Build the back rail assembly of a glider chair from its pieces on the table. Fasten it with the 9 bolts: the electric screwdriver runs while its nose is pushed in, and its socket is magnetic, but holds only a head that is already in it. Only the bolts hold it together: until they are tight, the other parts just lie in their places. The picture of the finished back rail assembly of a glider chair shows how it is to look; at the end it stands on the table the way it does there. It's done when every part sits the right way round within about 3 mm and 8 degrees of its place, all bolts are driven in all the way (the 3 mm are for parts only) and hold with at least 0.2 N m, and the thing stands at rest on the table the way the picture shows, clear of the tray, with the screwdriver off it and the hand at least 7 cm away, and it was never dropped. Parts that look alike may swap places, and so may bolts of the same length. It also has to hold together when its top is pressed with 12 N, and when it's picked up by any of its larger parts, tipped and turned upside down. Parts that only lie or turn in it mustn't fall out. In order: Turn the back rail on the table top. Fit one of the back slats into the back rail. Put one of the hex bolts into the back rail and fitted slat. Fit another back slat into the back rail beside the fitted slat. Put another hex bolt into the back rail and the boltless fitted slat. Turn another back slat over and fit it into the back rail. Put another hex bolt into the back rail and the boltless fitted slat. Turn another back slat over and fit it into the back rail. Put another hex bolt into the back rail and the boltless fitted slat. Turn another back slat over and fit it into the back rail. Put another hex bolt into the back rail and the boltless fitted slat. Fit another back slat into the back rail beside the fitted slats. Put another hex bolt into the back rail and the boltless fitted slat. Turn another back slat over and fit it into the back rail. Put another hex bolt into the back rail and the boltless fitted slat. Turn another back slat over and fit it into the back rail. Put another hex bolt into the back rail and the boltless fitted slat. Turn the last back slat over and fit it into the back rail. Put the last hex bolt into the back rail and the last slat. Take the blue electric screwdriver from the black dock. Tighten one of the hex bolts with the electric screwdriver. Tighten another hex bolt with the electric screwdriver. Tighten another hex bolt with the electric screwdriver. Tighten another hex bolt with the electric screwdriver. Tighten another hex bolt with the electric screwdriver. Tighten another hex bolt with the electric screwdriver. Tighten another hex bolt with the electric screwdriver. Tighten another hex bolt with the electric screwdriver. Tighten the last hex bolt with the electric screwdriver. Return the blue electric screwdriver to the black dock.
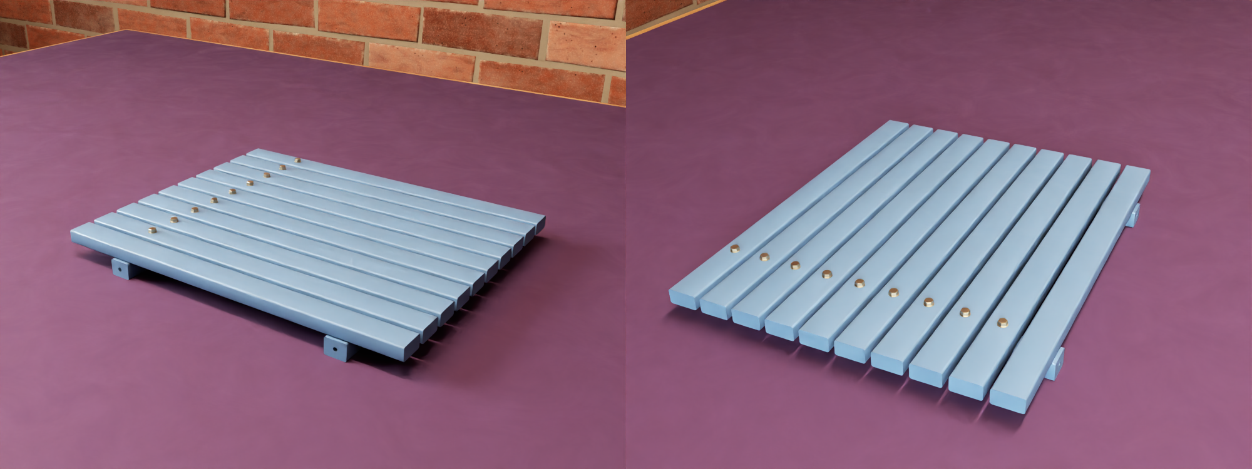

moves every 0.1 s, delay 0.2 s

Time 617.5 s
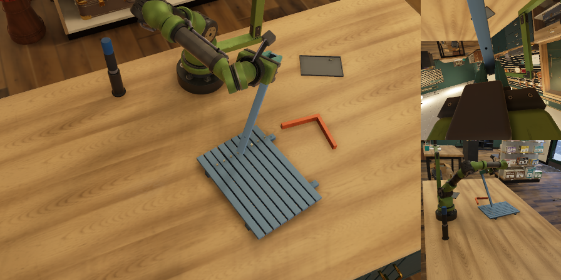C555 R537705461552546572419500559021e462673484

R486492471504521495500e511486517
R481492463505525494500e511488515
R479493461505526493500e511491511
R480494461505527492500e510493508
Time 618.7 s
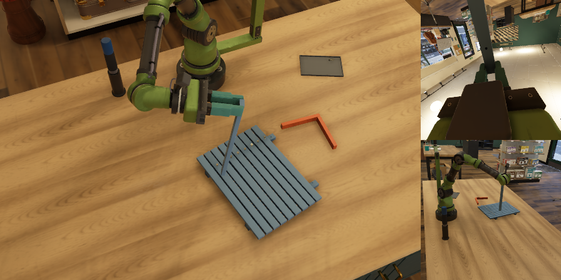C555 R512699412599508486514501599021e469667490

R476508454496519489500
R475510454496517490500
R476512453496515490500
R477515453495513490500
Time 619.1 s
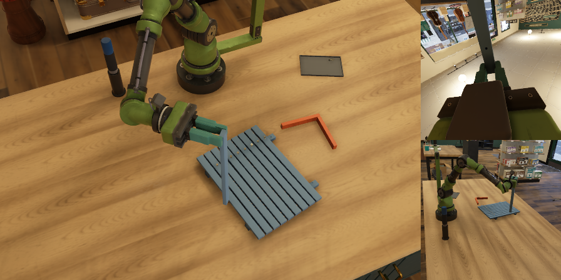C555 R501702391590491457544501590021e465673482

R477519455494510491500
R478521460495507492500
R478522466495505492500
R475521480496504494500
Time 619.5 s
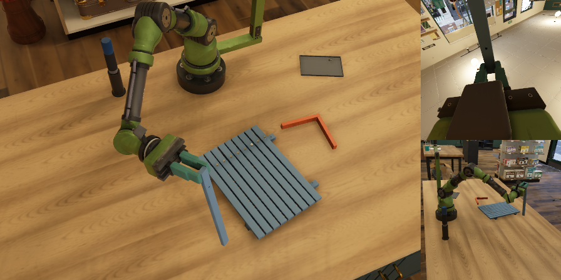C555 R490709371578475443559501581021e459688469

R472518498498502496500
R469516513501501500500e491505502
R467518523504501504500e499493505
R466520526508500510500
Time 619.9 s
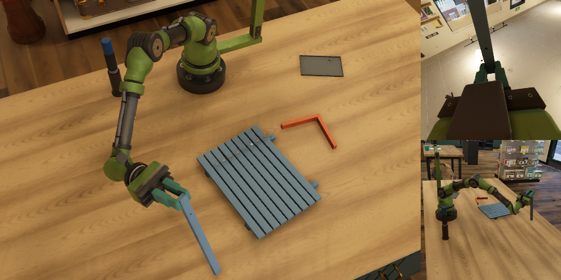C555 R478717365574467441562500578021e454697465

R467523525513499517500e500484511
R469526524516500520500e507484508
R471528524517500522500
R473530523518500523500
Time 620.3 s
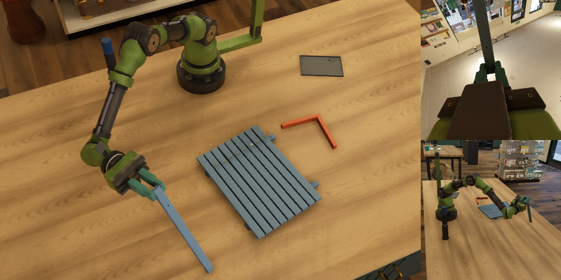C555 R463726376577489437563500578021e455691469

R474532522519500523500
R476533520518500523500
R477534519518499523500
R478535517519499523500
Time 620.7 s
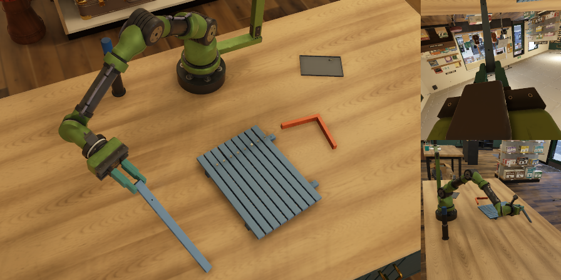C555 R451739387573532440563500578021e457686472

R480537515518500523500
R483539514518500522500
R485540513518500522500
R488541511518500523500
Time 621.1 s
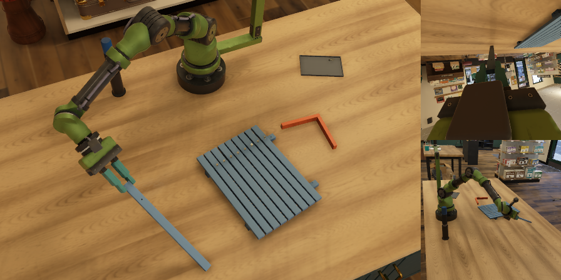C555 R441755394556569455563500578021e462686469

R490542509518500523500
R493540507518500521500
R495536504516500520500
R497531503513500517500
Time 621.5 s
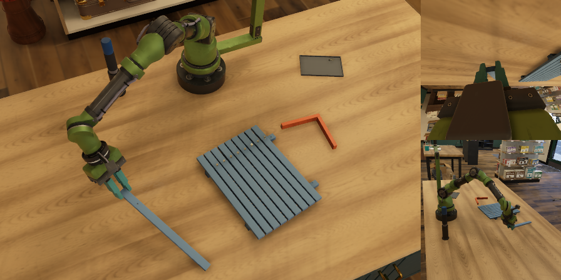C555 R436773399528593477563500578021e472691462

R498525502511500513500
R498518501508500510500
R499512501505500507500
R500507501503500504500
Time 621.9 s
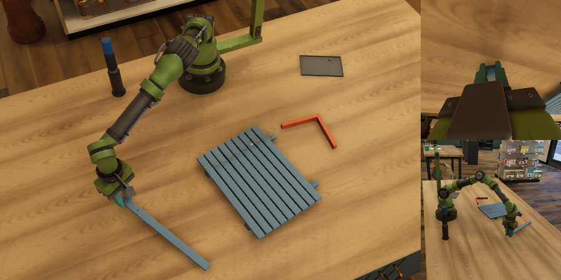C555 R434786400505600496563500578021e480699455

hold
hold
hold
hold
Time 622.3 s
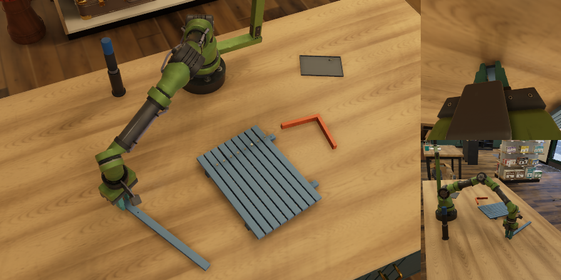C555 R434788400500600499563500578021e481700454

R500501500500500500517
hold
hold
hold
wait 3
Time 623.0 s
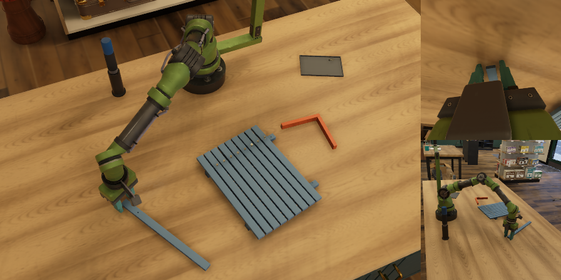C555 R434788400500600499563500578038e481701454

R499498501
R499494501
R500490500500497500500
R501487499500493500500
R501487499500486500500
R501489498500479500500
